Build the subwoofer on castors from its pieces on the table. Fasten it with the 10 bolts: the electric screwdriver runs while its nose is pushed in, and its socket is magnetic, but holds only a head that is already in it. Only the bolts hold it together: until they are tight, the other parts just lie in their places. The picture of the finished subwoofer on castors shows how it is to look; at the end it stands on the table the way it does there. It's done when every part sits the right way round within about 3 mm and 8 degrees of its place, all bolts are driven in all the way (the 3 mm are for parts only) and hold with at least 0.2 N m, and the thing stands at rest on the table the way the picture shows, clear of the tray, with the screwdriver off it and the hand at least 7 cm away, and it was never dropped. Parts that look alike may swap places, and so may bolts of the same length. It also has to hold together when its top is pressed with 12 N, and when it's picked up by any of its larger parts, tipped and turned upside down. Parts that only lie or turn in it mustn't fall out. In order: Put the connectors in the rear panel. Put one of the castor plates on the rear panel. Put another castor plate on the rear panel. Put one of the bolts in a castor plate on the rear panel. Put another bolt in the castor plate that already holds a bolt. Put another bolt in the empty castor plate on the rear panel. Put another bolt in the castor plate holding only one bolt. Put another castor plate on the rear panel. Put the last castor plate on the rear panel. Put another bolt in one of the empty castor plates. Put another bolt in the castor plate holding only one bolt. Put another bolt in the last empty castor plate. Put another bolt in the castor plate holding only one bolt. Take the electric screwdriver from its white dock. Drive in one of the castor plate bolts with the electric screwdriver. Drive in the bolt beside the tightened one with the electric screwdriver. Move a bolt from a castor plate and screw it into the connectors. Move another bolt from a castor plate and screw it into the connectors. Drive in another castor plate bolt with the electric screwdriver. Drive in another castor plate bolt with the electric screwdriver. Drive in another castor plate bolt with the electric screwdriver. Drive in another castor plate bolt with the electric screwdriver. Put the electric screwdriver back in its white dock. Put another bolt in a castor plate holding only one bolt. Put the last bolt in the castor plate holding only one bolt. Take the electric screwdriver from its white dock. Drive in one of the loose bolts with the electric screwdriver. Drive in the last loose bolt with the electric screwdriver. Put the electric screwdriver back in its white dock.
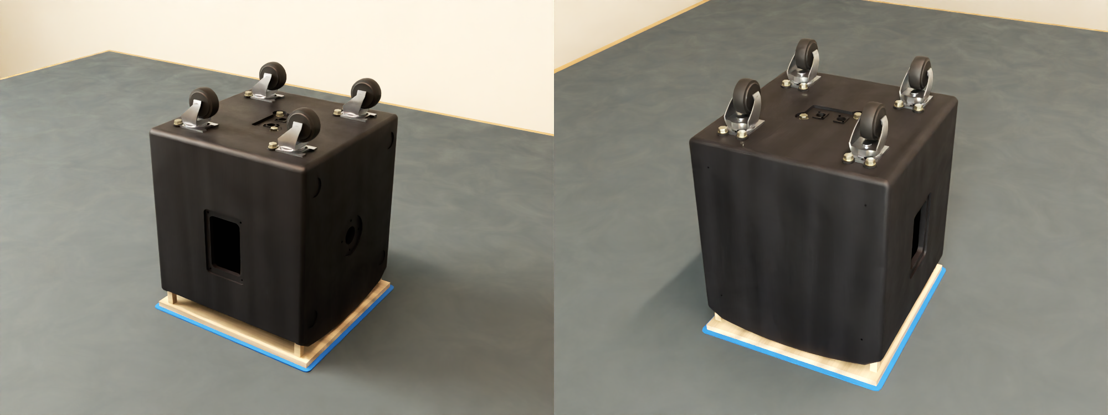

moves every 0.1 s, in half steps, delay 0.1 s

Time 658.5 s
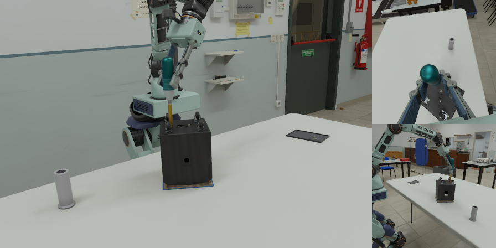C517 R489531478465582455422501563035e479461588

hold
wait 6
R500504500
R500506500
R500508498
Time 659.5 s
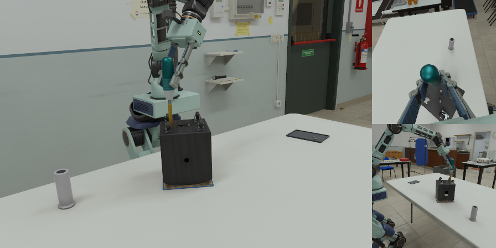C517 R489531478465582455422501563035e479461588

R500510498
R500510498
R500510500
R500510498
